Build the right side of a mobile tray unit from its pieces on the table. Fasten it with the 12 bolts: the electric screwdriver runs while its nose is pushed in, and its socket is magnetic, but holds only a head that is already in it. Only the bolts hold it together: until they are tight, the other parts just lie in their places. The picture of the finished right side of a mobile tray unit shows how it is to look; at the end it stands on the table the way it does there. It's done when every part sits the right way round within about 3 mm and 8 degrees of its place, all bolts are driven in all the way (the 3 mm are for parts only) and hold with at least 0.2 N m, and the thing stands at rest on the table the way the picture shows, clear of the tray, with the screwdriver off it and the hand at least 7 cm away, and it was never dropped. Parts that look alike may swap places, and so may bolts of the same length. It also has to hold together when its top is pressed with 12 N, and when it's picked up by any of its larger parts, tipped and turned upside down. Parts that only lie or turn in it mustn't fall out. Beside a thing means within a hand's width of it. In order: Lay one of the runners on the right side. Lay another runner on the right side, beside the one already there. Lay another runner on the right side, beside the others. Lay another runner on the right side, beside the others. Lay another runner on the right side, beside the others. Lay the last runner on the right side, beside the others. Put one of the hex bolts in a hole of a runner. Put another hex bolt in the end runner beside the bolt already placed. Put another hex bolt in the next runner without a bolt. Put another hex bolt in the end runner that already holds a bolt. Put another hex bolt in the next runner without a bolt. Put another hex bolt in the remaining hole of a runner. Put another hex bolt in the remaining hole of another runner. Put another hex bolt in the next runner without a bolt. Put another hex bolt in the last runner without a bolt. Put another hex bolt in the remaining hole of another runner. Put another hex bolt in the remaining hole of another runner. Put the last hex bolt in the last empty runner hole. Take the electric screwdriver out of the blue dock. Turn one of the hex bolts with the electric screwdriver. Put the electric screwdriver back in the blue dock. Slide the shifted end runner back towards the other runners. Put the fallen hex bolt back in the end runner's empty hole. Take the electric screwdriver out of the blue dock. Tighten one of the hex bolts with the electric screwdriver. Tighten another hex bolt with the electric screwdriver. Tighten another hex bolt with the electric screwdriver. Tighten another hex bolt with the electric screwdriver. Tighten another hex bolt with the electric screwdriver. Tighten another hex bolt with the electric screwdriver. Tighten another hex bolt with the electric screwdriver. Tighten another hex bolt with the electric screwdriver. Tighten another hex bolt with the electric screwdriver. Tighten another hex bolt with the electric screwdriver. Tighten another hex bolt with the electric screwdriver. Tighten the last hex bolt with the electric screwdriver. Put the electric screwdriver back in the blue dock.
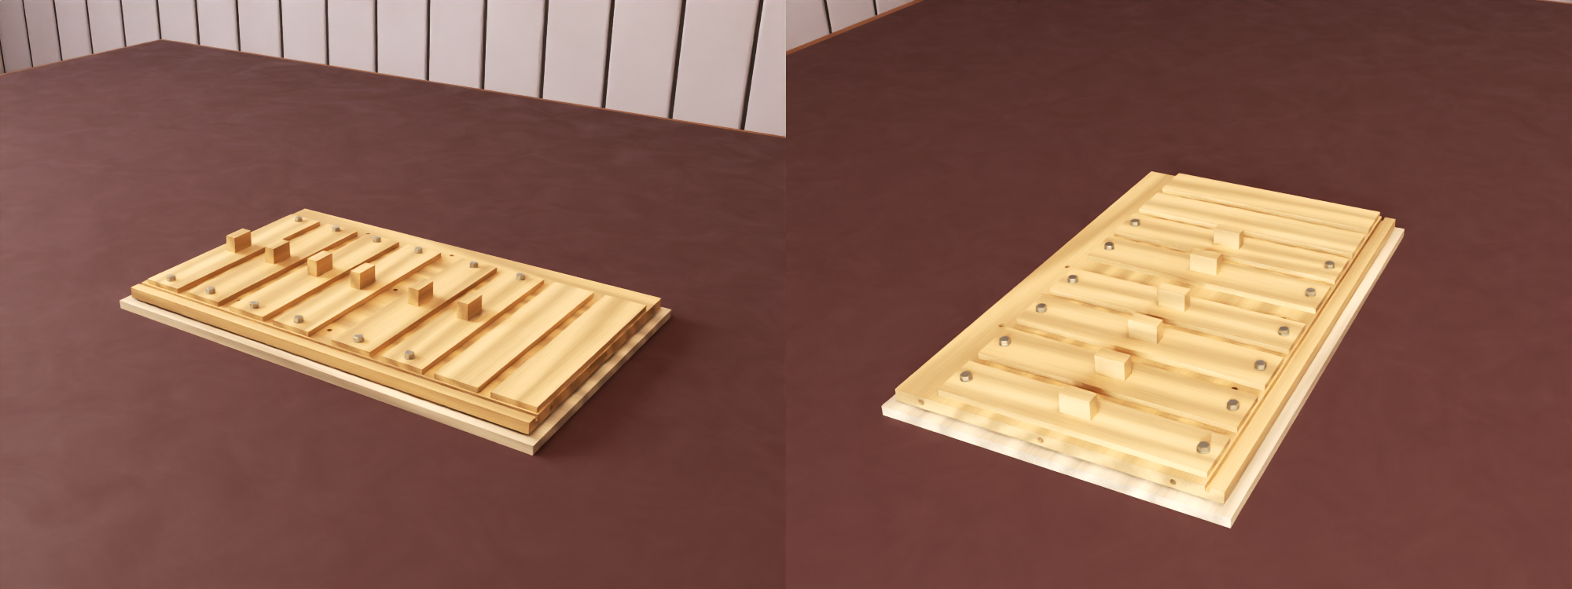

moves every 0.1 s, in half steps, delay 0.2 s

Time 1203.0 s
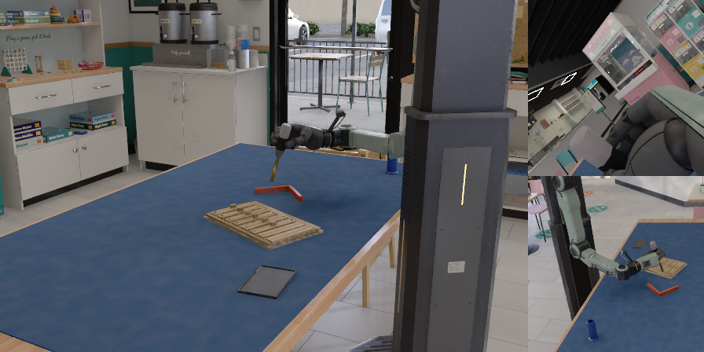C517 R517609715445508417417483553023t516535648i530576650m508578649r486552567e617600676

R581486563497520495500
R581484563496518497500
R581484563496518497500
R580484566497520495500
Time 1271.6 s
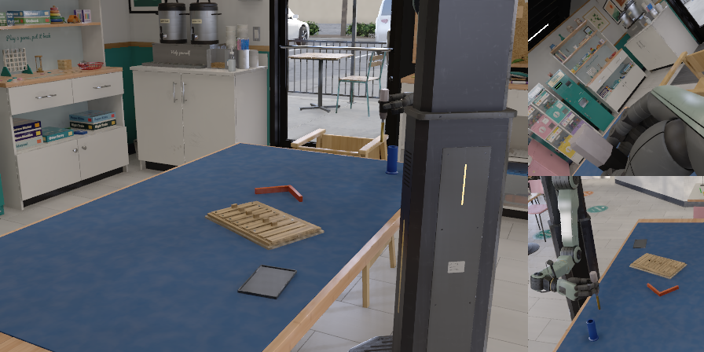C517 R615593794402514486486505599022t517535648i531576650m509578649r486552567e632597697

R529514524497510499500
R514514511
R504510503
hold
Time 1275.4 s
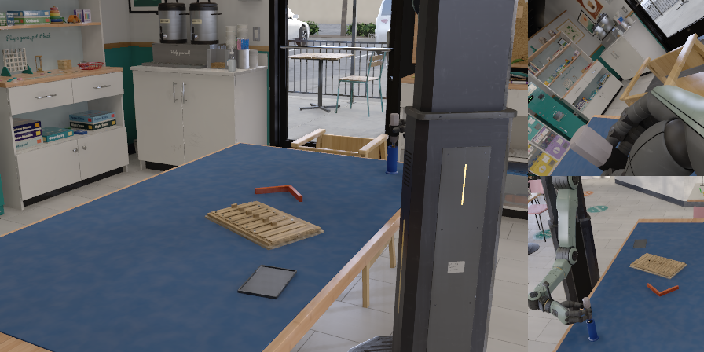C517 R626619802401515498499508600022t517535648i531576650m509578649r486552567e637594702

R500516500
R500514500
R499512498
R499508498
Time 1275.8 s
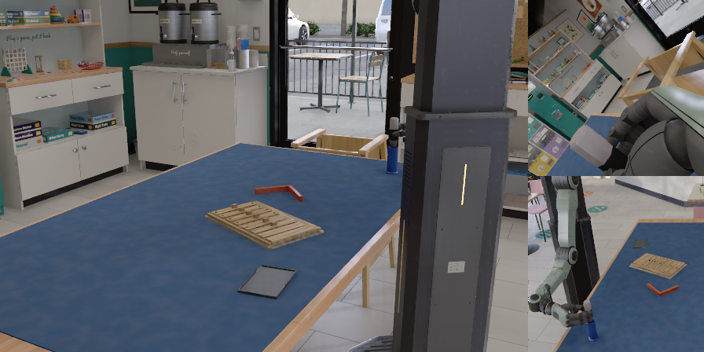C517 R626623802401515498499508600022t517535648i531576650m509578649r486552567e638594703

R500506500
hold
hold
hold
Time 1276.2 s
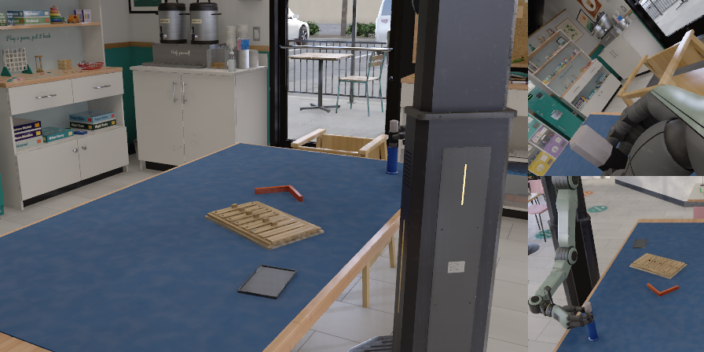C517 R626625802401515498499508600022t517535648i531576650m509578649r486552567e638594704

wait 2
R500500500t505527491i498487496m499488495
Rt501506498i499497499m500497499
Rt500499500i500501500m500501500
hold
Ri500501500
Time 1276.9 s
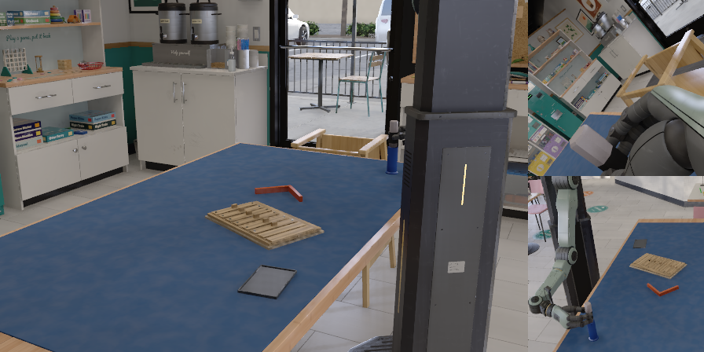C517 R626625802401515498499508600023t517535648i531576650m509578649r486552567e638594704

Rt500500499m500501500
Rt500497500i500503500m500503500
Rt501492500i500508500m500508500r500498505
Rt502490500i500511500m499510500r500499506
Rt502490500i500511500m499511500r500500507
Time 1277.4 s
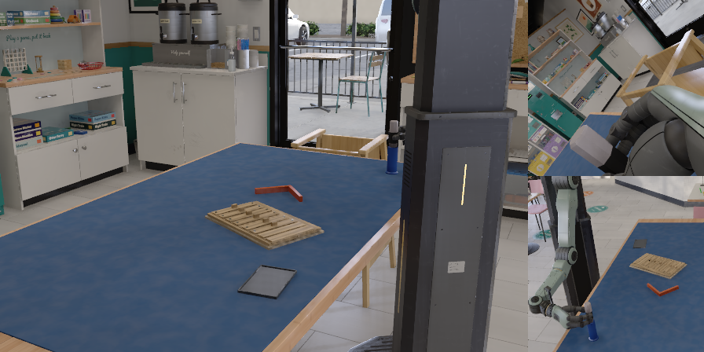C517 R626625802401515498499508600030t517531648i531580650m509582650r486551567e638594704

Rt501493500i500508500m499508500r501499507
Rm500504500
Rm500501500r500498504
Rm500499500r500499502
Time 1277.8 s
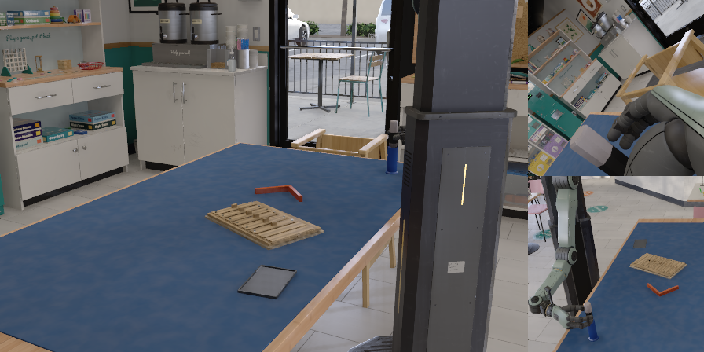C517 R626625802401515498499508600054t519520648i531593650m508594650r486549577e638594704

R504500500
R513500500
R525500501
R539500503
R546498504
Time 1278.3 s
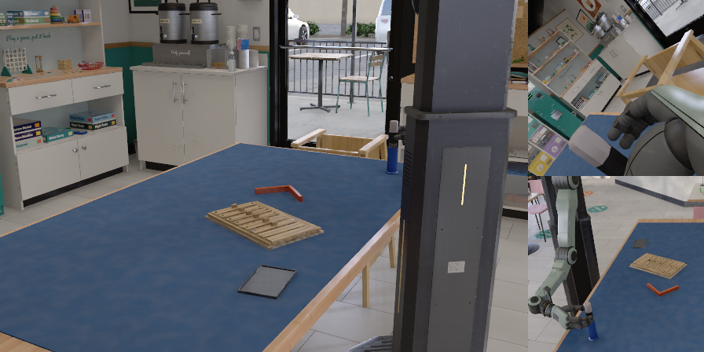C517 R627625802401515498499508600056t519519648i531593650m508594650r487548579e639594704

R544498503
R538500502
R529500501
R518498500
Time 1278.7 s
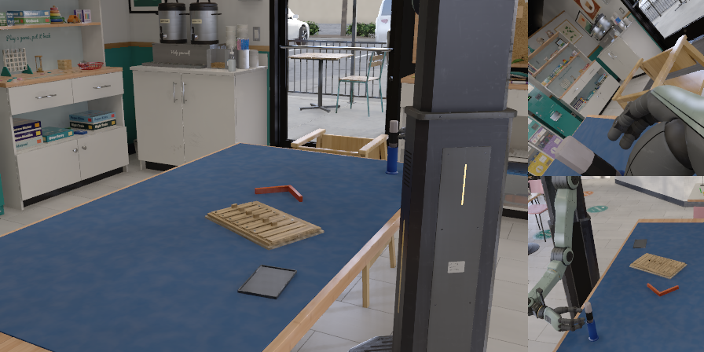C517 R636625803401515498499508600056t519519648i531593650m508594650r487548579e644591708

R507498501
hold
hold
hold
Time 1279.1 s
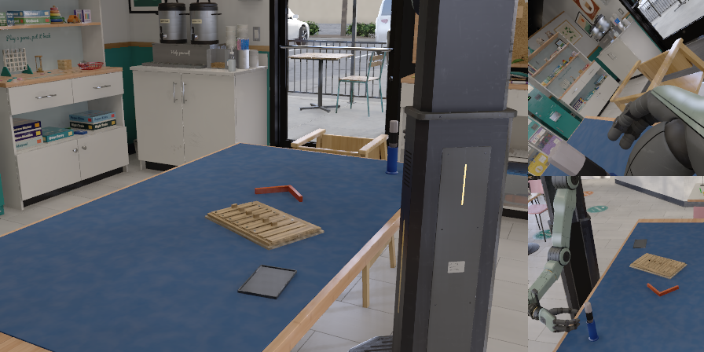C517 R641625803401515498499508600056t519519648i531593650m508594650r487548579e647589710

hold
hold
hold
hold
